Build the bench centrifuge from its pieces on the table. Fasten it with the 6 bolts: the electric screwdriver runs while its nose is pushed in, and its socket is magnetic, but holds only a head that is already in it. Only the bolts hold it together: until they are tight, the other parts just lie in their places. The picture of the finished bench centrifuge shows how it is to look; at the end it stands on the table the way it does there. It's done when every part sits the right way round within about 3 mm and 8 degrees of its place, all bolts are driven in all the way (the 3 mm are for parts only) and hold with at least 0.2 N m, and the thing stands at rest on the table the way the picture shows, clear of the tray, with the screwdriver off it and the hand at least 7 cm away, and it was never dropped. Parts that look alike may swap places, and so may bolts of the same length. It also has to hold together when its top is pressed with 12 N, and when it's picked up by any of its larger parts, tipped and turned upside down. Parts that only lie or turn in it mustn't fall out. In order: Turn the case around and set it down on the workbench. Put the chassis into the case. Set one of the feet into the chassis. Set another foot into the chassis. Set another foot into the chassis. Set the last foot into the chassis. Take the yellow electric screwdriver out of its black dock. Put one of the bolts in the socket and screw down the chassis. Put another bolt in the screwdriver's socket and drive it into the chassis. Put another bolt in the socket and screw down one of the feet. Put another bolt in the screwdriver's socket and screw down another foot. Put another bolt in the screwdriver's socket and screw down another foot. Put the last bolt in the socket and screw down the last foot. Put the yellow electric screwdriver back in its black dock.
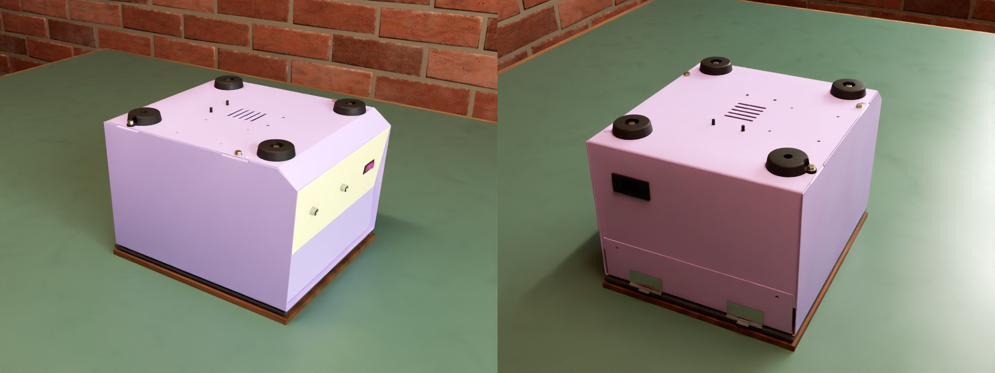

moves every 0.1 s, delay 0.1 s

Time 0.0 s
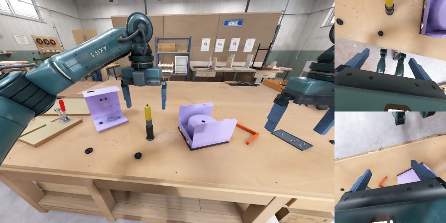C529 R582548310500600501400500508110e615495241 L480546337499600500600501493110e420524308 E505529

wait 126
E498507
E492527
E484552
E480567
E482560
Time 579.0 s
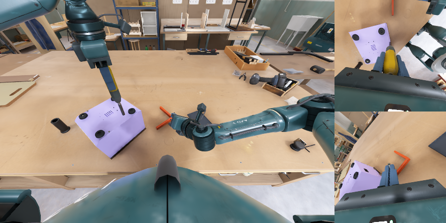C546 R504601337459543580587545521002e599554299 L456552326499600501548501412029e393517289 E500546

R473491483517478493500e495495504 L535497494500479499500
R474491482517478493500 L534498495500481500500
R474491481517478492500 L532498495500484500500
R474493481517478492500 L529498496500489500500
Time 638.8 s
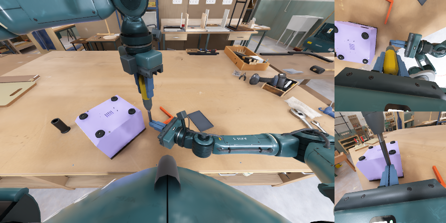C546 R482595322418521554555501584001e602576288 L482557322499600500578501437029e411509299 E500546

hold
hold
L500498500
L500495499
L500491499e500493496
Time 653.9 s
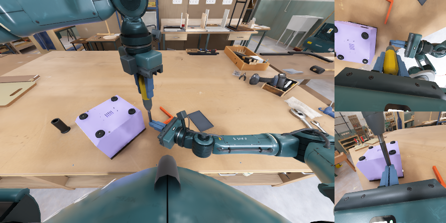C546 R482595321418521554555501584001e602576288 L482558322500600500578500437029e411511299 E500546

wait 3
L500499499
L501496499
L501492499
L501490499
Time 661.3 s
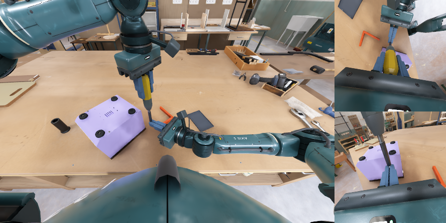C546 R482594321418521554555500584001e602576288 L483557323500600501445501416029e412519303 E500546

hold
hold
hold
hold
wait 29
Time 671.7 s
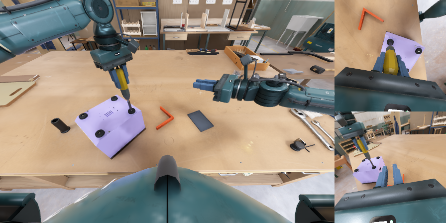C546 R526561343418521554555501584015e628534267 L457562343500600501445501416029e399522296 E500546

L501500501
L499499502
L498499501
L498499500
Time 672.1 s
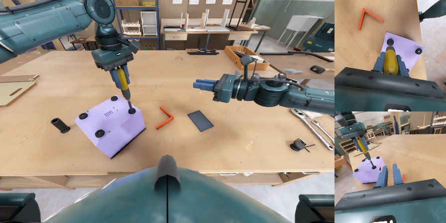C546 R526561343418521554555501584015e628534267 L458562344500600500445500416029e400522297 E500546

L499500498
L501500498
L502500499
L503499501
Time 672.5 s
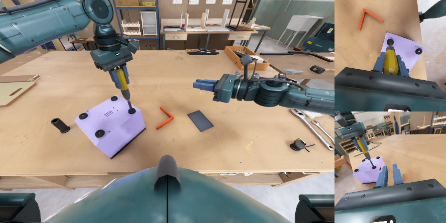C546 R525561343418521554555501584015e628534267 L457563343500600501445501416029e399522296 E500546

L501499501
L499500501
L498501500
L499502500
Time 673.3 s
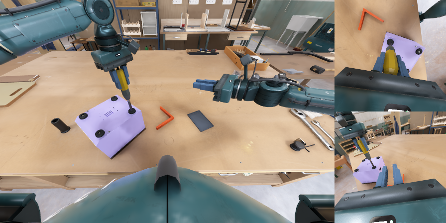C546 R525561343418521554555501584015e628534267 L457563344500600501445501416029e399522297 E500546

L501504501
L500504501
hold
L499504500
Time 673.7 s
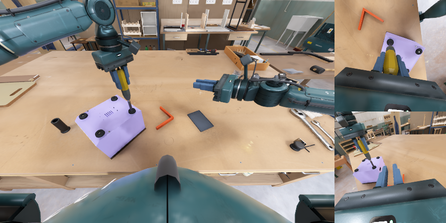C546 R525561343418521554555501584015e628534267 L458563344500600500445500416029e400522297 E500546

L500504500
hold
hold
L499504501
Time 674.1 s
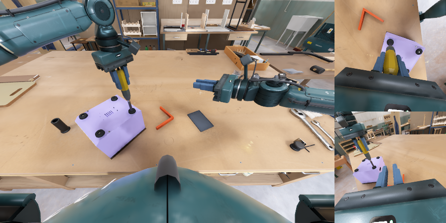C546 R526561343418521554555501584015e628534267 L458563344500600501445501416029e400523297 E500546

L499504500
L500504500
hold
hold
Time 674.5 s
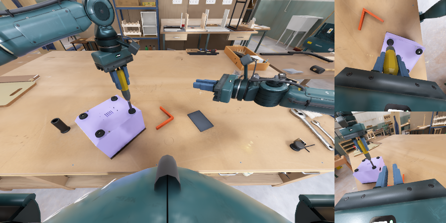C546 R525561343418521554555501584015e628534267 L457563344500600501445501416029e399523297 E500546

hold
hold
L499504500
hold
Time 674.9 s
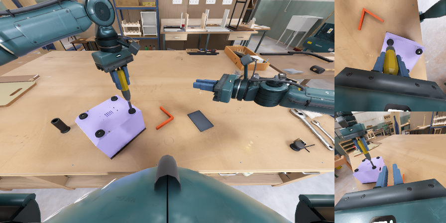C546 R525561343418521554555501584015e628534267 L458563344500600501445501416029e399523297 E500546

hold
hold
hold
L500504500
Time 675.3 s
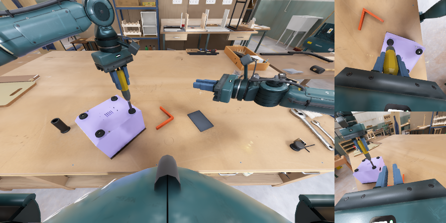C546 R525561343418521554555501584015e628534267 L457564344500600501445501416029e399523297 E500546

hold
hold
hold
hold
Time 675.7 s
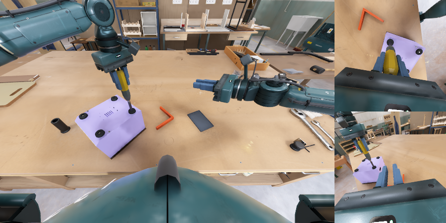C546 R525561343418521554555501584015e628534267 L457564344500600501445501416029e399523297 E500546

L500504500
hold
hold
L500504500
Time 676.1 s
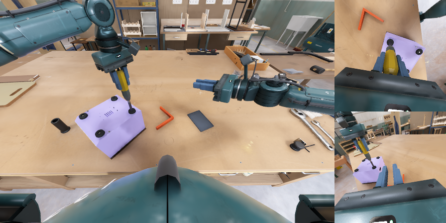C546 R525561343418521554555501584015e628534267 L457564344500600501445501416029e399523297 E500546

hold
hold
L500504500
hold
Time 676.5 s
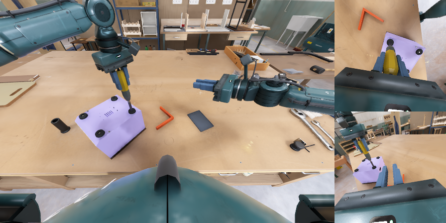C546 R525561343418521554555501584015e628534267 L457564344500600501445501416029e399523297 E500546

L500504501
hold
L500504501
hold
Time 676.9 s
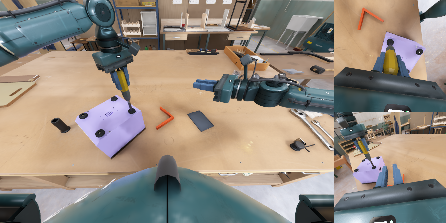C546 R525561343418521554555501584015e628534267 L457564344500600500445500416029e399523297 E500546

L500505500
hold
hold
hold
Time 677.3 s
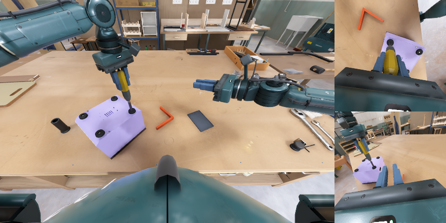C546 R525561343418521554555501584015e628534267 L458564344500600501446500416029e399523297 E500546

hold
hold
hold
L500504501
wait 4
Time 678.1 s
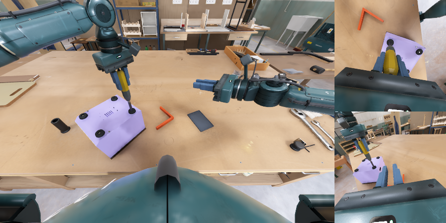C546 R525561343418521554555501584015e628534267 L457564344500600500445500416029e399523297 E500546

hold
hold
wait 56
L500500500
L500496500
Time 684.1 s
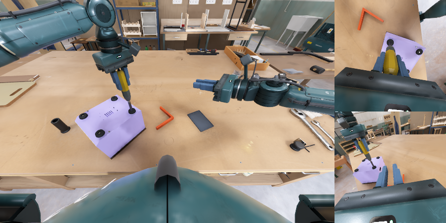C546 R525561343418521554555501584015e628534267 L458564344500600500445500416029e399523297 E500546

L500492501
L500483500
L500468500
L500463499e507478497
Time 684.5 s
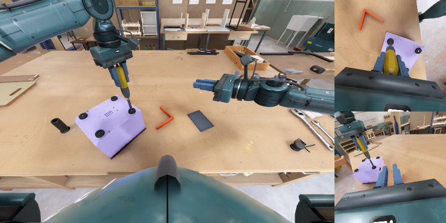C546 R526561343418521554555501584015e628534267 L457557344500600500445501416029e401520297 E500546

L500476500
L500491500
hold
hold
hold
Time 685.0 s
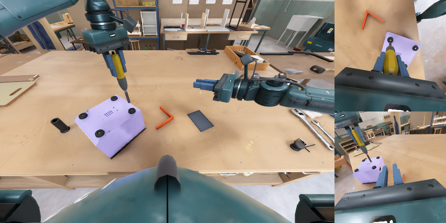C546 R526561343418521554555501584015e628534267 L457551344500600500445500416029e402516296 E500546

hold
R500495500 L500495500e500493499
R500488500 L500487500e500486499
R500480499 L500479499e500479500
R500475499 L500474499e500474500
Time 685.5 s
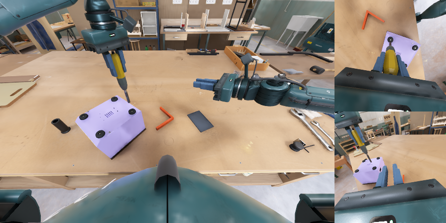C546 R525560343418521554555501584015e628534267 L457550344500600500445500416029e402515296 E500546

R500471500 L500470500e500470500
R500470500 L501469500e500468501
R500469500 L501468500e499468502
R500472499e501471501 L500471500e498470502
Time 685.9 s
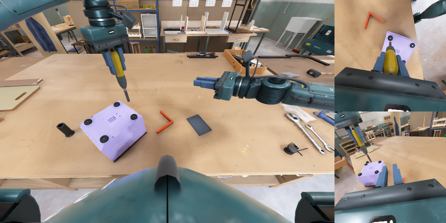C546 R526558343418521554555501584015e628532267 L457548344500600500445500416029e402513295 E500546

R500477500 L500477500e497475503
R500484500 L500483500e497482504
R500493500 L500491500
hold
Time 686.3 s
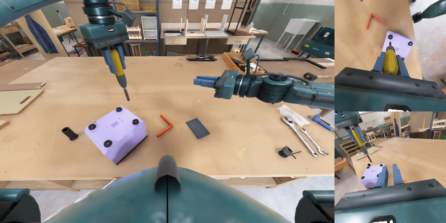C546 R525558343418521553555501584015e628532267 L458548344500600501445501416029e402513295 E500546

hold
hold
hold
hold
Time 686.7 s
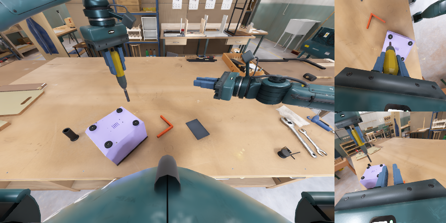C546 R525559343418521554555501584015e628532267 L457549344500600501445500416029e402514295 E500546

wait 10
L495501500
L484505500
L471509500
L461512500
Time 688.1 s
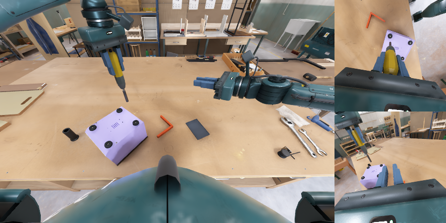C546 R525559343418521554555501584015e628532267 L454550344500600501445500416029e400515294 E500546

L455514500
L453516500e474511480
L452516500
L453515500
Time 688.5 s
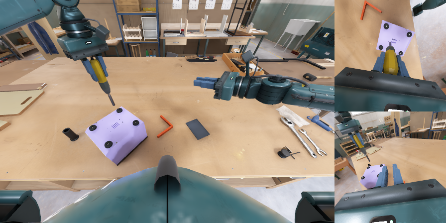C546 R526559343418521554555501584015e628532267 L436556344500600501445501416029e389520287 E500546

L454515501
L455516501
L454517500
L453518500e486508482
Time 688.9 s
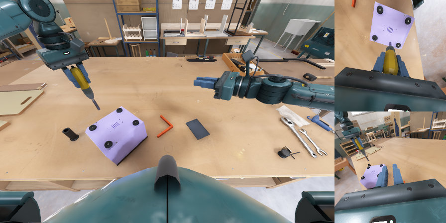C546 R525559343418521554555501584015e628532267 L416563344500600500445501416029e381526279 E500546

L452518500
L453518501
L454519501
L454519502
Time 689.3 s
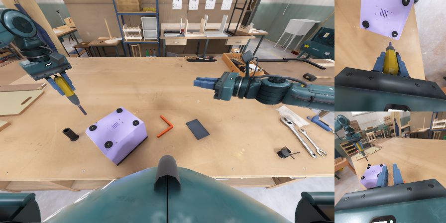C546 R525559343418521554555501584015e628532267 L396572344500600500445500416029e375530272 E500546

L453520501
L454520500
L455521499e498504496
L457523500
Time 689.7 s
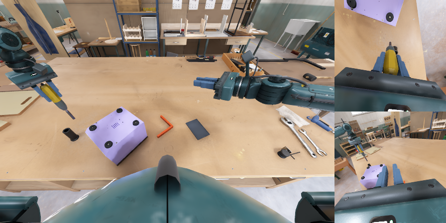C546 R525559343418521554555501584015e628532267 L376581344500600500445500416029e373534269 E500546

L459524501
R500499500 L462527500
L469526500
L477522500
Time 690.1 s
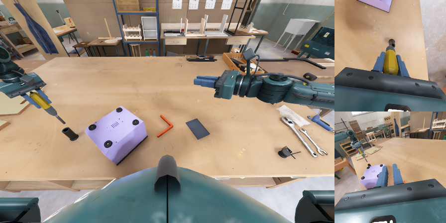C546 R525558343418521554555501584015e628531267 L358590344500600500445500416029e374536269 E500546

L486514500
L494506500
hold
hold
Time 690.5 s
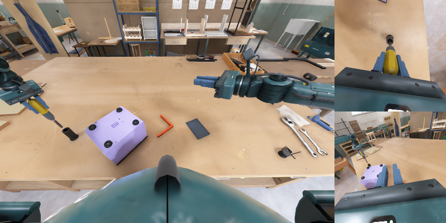C546 R525558343418521554555501584015e628531267 L351598343500600500445500416029e375538271 E500546

hold
hold
hold
hold
hold
L500499500
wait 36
L500501500
L500506501
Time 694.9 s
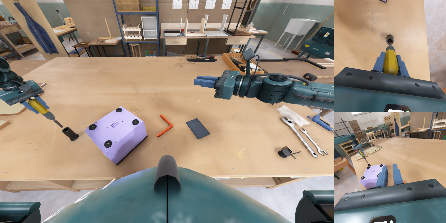C546 R525558343418521554555501584015e628531267 L351598343500600500445500416029e375538272 E500546

L500513502
L500520502
L499525501
L499526501
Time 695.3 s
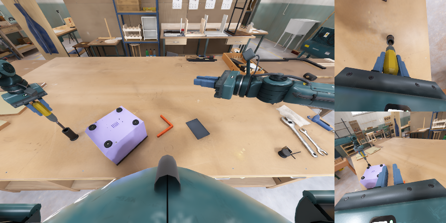C546 R525558343418521554555501584015e628531267 L351603344500600500445500416029e375540273 E500546

L499526500
L500527500
L500526500
L500521500
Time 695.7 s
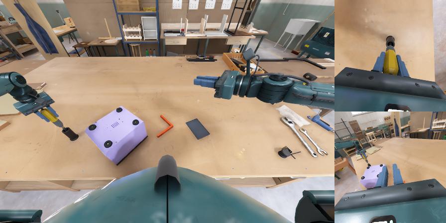C546 R525558343418521554555501584015e628531267 L351615344500600500445500416029e377545275 E500546

L500516500
L500510500
L500506500
L500504500
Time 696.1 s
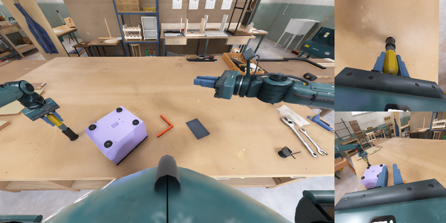C546 R525558343418521554555501584015e628531267 L351623344500600500445500416029e378549276 E500546

L500502500
hold
hold
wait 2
L500500500500500500521
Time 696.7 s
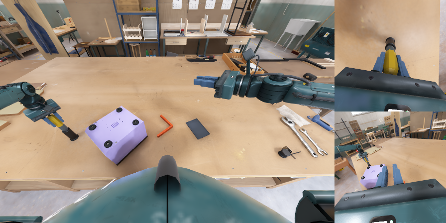C546 R525558343418521554555501584015e628531267 L351624344500600500445500416029e378549277 E500546

hold
L500501500
hold
hold
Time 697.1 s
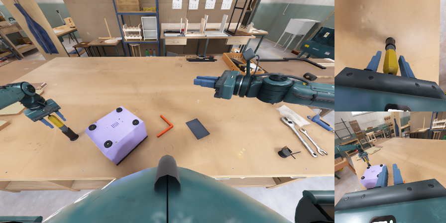C546 R525558343418521554555501584015e628531267 L351624344500600500445500416050e378549277 E500546

L500488500
L500469499e494483493
L499456499
L499453500
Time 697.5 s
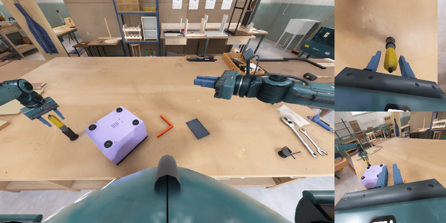C546 R525558343418521553555501584015e628532267 L351619344500600500445500416050e377547275 E500546

L500454501
L500453501
L501465500
L501484500
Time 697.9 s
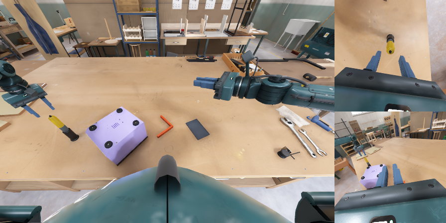C546 R525559343418521554555501584015e628532267 L350600344500600500445500416050e375540273 E500546

L500498500
hold
hold
hold
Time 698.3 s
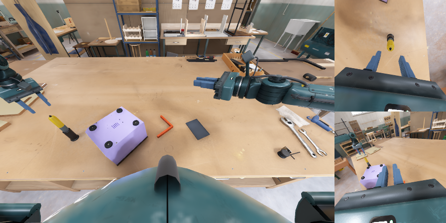C546 R525559343418521554555501584015e628532267 L351596344500600500445500416050e375539273 E500546

hold
hold
hold
hold
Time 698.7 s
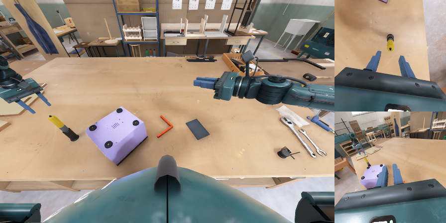C546 R525559343418521554555501584015e628532267 L351596344500600500445500416050e375539273 E500546

hold
hold
hold
hold
